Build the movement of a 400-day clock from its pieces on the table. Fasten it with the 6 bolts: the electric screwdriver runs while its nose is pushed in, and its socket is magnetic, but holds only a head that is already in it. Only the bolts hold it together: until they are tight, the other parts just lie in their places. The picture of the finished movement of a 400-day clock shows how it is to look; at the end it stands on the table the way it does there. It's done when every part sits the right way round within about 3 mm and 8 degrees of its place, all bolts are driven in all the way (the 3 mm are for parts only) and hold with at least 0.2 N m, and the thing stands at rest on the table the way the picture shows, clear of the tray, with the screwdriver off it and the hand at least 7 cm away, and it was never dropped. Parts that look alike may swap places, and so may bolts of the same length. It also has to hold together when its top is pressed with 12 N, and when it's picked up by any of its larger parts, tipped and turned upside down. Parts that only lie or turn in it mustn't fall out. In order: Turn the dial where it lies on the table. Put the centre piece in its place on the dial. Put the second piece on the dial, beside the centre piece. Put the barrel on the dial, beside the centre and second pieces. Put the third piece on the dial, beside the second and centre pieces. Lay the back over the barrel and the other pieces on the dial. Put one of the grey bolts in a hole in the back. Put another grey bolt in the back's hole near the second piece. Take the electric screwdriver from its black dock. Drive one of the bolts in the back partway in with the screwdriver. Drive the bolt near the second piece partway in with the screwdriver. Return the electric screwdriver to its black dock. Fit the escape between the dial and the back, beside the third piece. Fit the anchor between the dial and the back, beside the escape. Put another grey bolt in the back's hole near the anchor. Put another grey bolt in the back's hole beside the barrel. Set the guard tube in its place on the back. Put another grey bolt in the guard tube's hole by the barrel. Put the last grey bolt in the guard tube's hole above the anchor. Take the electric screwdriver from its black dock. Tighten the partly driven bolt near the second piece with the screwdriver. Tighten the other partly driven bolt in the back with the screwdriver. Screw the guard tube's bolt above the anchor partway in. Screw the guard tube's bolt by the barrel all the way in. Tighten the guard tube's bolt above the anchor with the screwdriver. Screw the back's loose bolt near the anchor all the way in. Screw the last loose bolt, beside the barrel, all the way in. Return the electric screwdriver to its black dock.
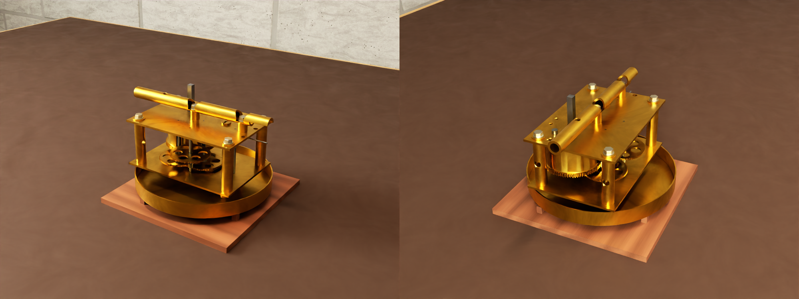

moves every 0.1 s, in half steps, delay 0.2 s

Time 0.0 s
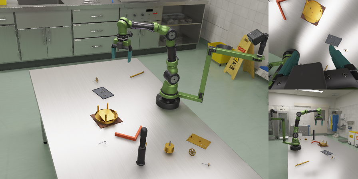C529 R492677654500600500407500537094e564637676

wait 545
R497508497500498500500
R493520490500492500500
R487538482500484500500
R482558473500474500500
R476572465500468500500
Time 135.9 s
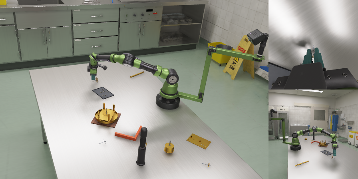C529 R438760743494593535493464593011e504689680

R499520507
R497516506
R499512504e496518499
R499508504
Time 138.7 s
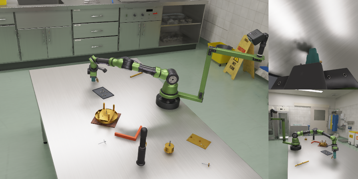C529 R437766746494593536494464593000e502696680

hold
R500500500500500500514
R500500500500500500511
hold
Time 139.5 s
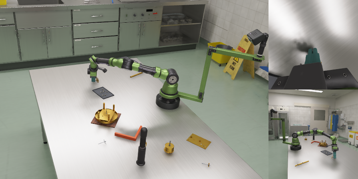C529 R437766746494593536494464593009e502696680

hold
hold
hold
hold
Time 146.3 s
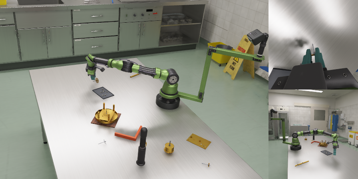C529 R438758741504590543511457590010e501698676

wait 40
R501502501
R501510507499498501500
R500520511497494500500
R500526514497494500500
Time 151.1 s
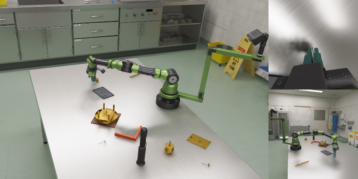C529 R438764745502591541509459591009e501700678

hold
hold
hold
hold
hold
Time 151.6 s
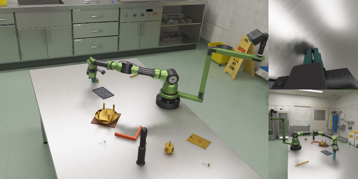C529 R438766745502591541509459591009e501702678

hold
hold
hold
hold
R500498500
R500496500
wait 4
Re500492503
hold
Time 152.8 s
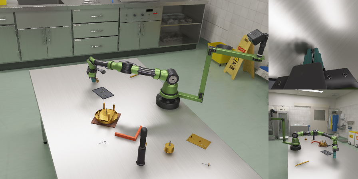C529 R438765745502591541509459591009e501702678

R500500500
R499502496
hold
R499500499
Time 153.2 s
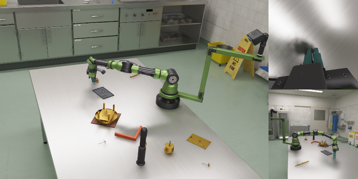C529 R438765745502591541509459591009e501701679

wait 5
R500500500500500500491
hold
hold
hold
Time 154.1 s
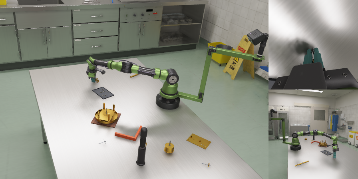C529 R438766745502591541509459591009e501701679

hold
hold
hold
hold
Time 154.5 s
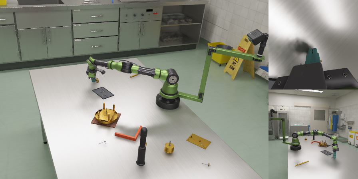C529 R438766745502591541509459591001e501701679

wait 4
R499494499
R500488497
R500480500
R501474501
R500472503
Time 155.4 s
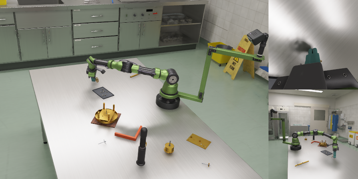C529 R438764745502591541509459591001e501700679

R499478501
R499488501
R500496500
hold
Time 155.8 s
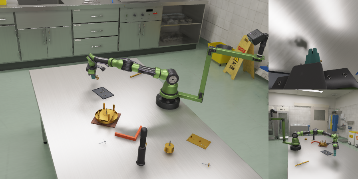C529 R438759745502591541509459591001e501698679

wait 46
R500498500500498500500
R499498499497490500500
R499498496493480499500
R500496494489468500500e509472492
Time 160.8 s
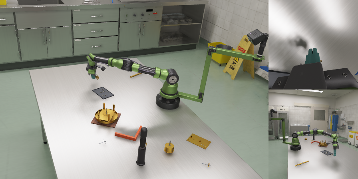C529 R438758745501591541507459591001e501697679

R501496493487458501500e509472486
R500502492489456503500
R500512494492462503500e504486493
R500526497496480501500
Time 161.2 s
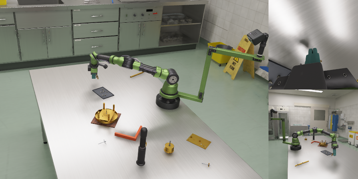C529 R438758744491594533483466593001e503692678

R499534499e493522496
R500526500500500500500
R500514500
R500510500
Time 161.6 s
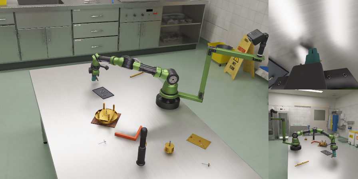C529 R438764743487595529472469591001e503692677

R500510500
hold
hold
hold
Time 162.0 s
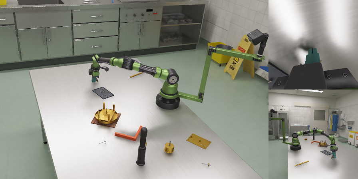C529 R438766743486595529472469591001e502694676

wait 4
R501500501500498500515
R501500501500498500510
hold
hold
hold
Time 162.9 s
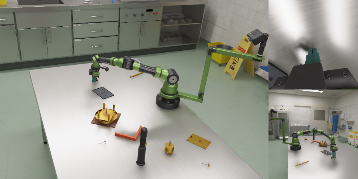C529 R438766743486595529471469590005e502694677

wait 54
R500496497
R503484494
R503472492
R501466490
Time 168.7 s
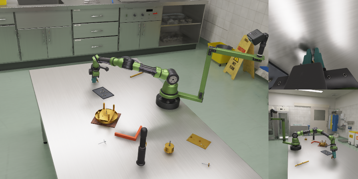C529 R438765743486595529471469590011e502693676

R503466489499500499503
R506466489
R506480494497500500500
R501506504
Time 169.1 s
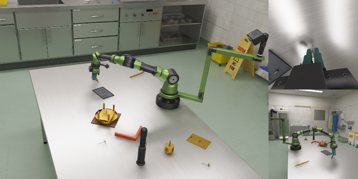C529 R439758741486595528471469590011e504689675

R500522508500500500495
hold
hold
hold
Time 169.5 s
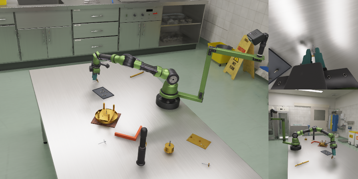C529 R439759741486595528471470591014e504689675

hold
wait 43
R499506501
R497516506
R497524508e493522507
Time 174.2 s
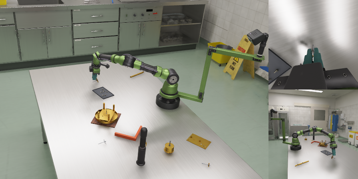C529 R439759741486595528471470591008e504689675

R499528507500502500500
R499526507
R497520506
R499510504
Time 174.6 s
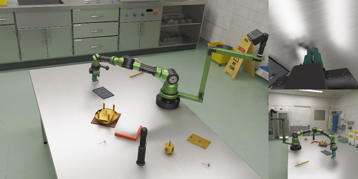C529 R439764743487595528472470591008e503692676

hold
hold
hold
hold
hold
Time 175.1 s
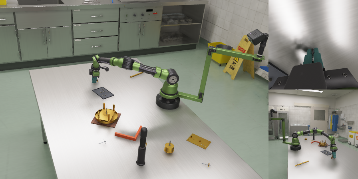C529 R438766743487595528472470591008e502694677

hold
hold
hold
R500500500500500500492
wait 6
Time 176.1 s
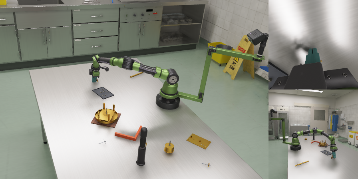C529 R438766743487595528472470591001e502694677

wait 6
R500494500
R499486501
R500476500
R501472499
R499474499
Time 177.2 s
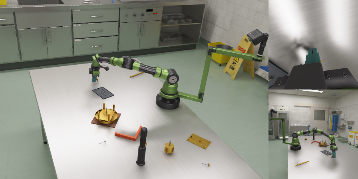C529 R438764743487595528472470591001e502693677

R500482500
hold
R500498500
hold
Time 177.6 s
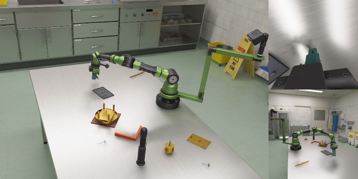C529 R438759743487595528472470591001e503691677

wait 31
Re504488510
Re507478516
Re507480516
hold
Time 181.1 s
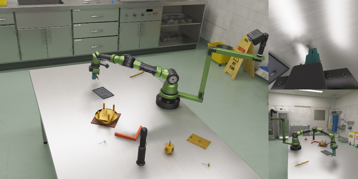C529 R438759743487595528472470591001e504689678

hold
hold
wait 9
R499498493499496499500
R497496477499488496500e501500487
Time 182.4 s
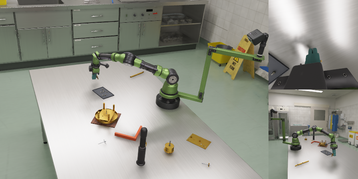C529 R438759743487595528472470591001e504687679

R497496458497478494500e500502472
R499500434496466490500e503500460
R497500415493458487500
R496498402492452486500
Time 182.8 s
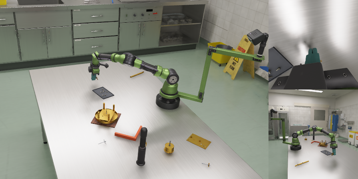C529 R438758737487596524460472587001e505687676

R497496398493450487500
R500498398493450487500e514480463
R502500397492450489500
R506500395490450490500
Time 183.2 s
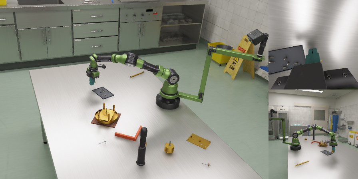C529 R437758715489598515429482568001e507682669

R510500394490450490500
R510500394490450490500
R512498395492448491500
R514496398490448493500
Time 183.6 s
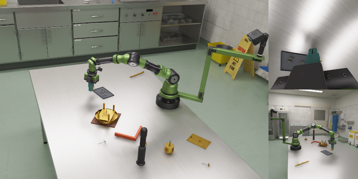C529 R439758692493600505407492537001e511678662

R516496402490450493500
R519502411490454493500
R514514429490462496500
R507532462494480497500
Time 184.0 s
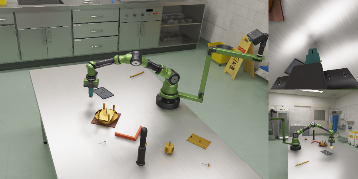C529 R442758670499600497400499499001e514675658

R501536487499494499500
R500526497500498500500
R500516500
R500512500
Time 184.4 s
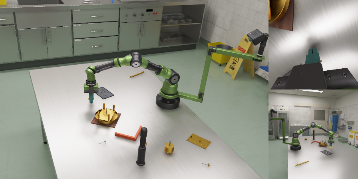C529 R444764663501600493401500485001e514676656

R500508500
hold
hold
hold
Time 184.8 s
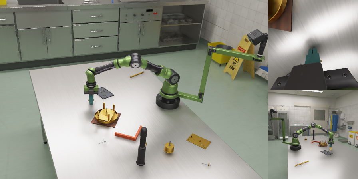C529 R444766663501600493401500485001e513677656

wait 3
R499502501500500500515
R499502501500500500510
hold
R500500500
hold
hold
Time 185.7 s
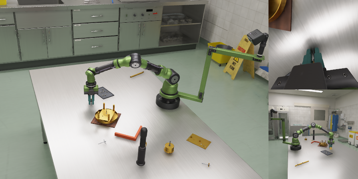C529 R443766663501600493401500485011e513677656

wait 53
R500498500
R501488501
R500474503
R499464504
R500460506501500499500
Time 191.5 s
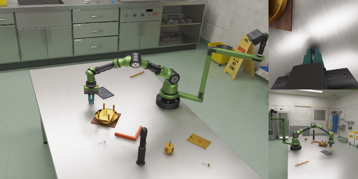C529 R444765663501600493401500485011e513677656

R511448506511500494500e516486484
R524436504524500490500
R533442504538498485500
R533454507550498485500
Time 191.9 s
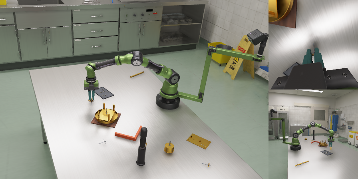C529 R444756664503600497401502485011e516673656

R524470504558498490500
R514482503559496497500
R503496500559494506500
R493506496557492514500
